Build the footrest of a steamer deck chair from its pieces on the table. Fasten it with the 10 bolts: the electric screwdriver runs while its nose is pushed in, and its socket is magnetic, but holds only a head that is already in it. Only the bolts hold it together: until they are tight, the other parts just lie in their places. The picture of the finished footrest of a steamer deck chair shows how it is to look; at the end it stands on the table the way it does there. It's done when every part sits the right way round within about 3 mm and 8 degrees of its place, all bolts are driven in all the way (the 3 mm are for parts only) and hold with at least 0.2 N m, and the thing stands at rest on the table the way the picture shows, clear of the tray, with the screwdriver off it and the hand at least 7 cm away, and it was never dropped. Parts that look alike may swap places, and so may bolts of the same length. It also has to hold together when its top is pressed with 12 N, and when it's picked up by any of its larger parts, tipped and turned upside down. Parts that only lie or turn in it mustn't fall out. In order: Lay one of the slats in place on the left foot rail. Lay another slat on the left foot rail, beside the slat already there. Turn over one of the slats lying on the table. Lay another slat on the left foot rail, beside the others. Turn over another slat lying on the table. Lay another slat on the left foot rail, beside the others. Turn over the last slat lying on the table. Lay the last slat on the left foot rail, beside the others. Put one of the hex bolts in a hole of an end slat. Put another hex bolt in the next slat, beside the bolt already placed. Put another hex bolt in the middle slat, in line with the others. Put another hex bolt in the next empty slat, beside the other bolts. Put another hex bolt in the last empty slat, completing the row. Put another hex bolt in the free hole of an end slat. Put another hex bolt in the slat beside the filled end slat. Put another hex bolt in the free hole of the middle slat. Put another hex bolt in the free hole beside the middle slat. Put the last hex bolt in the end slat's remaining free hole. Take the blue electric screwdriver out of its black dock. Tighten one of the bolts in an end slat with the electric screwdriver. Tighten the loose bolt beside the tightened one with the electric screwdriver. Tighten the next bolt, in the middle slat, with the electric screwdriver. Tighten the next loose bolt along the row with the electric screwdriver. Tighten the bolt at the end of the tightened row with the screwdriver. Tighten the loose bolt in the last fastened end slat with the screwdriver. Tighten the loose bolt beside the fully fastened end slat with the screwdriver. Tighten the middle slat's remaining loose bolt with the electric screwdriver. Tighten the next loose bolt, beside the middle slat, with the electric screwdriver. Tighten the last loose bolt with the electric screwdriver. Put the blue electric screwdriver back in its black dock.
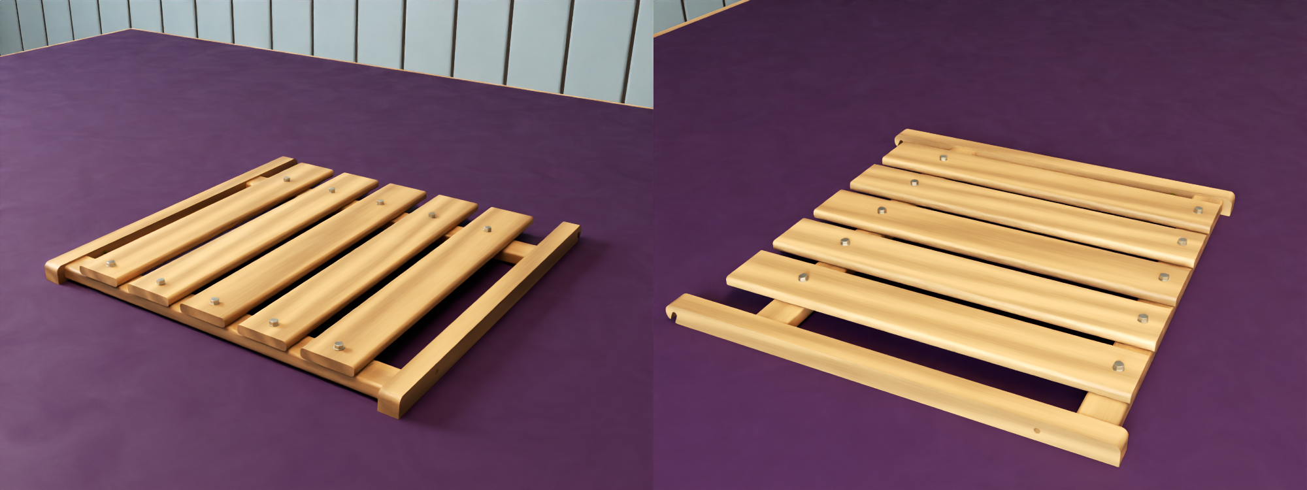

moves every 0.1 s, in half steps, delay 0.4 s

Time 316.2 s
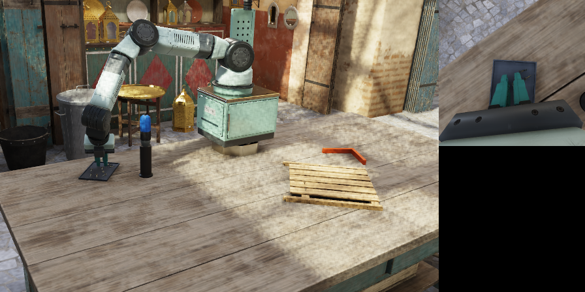C520 R407654620492587550599500514013e439547644

R505502505496556499500
R506502503496556501500e489516523
R504502503498554502500
R504502503498554502500
R504502501498556502500
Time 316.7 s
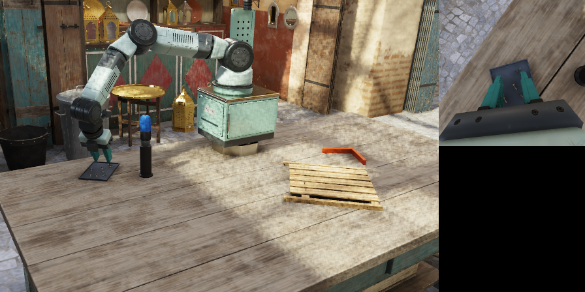C520 R408651621511588546597500476036e437548647

R504502503500556500500
R504502501500554498500e490514527
R504502501503554496500
R502500500503554494500
R502500500503554492500
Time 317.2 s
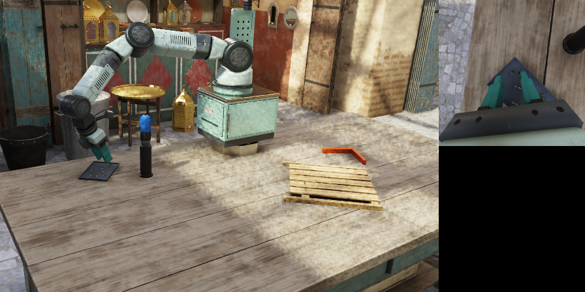C520 R410651622530589533573501432036e435551653

R502500500502554488500
R505500497502552486500
R503498496502552486500
R503498496500552484500e490520541
R503498496498552484500
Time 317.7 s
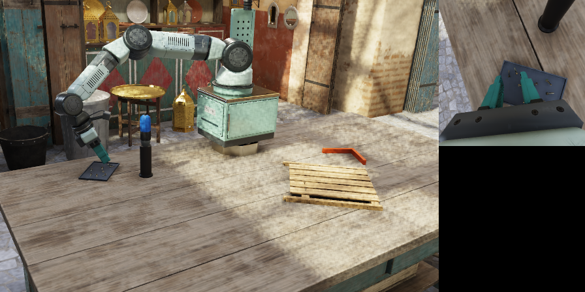C520 R410651622546587516532501405036e433554659

R503500496496552483500
R501500494494552483500
R499498494494552483500
R497496494492554485500
R495496495490554486500
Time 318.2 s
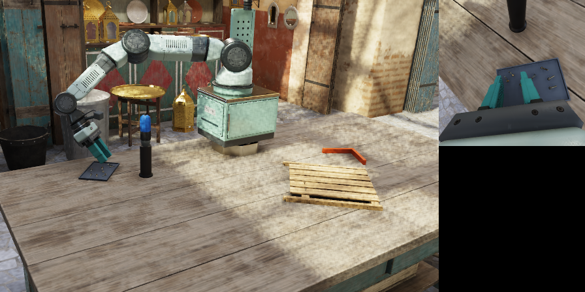C520 R411651621559580491485500401036e430559668

R495498495490552486500e502500573
R495498495487552488500
R495498495487552488500
R493496495485552490500
R490496497485550492500
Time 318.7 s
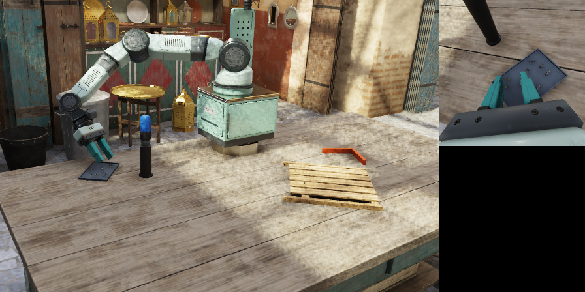C520 R411651620558570458441500419036e429559682

R490498499487548494500
R492498499489542494500
R494500499490532497500
R494502499492524499500e516524547
R496502499494518499500
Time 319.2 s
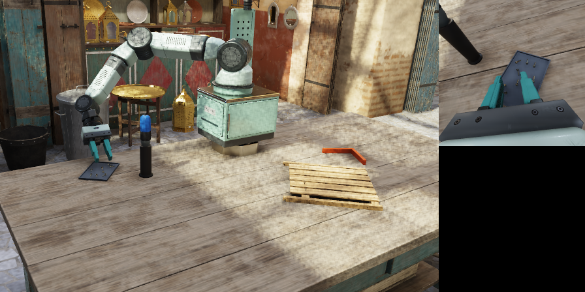C520 R409650618537558428411500455036e431560701

R498502500496510499500
R498504500498504500500
R500506500498502500500
hold
hold
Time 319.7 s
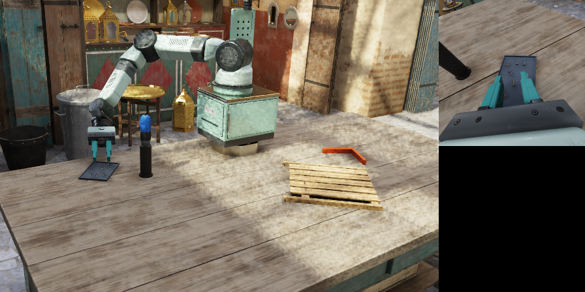C520 R407650618516551416402500481036e435565715

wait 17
R500502500500502500475
R500504498500508500500
R501508496500510500500
R503508494500508500500
R503510494500506500500
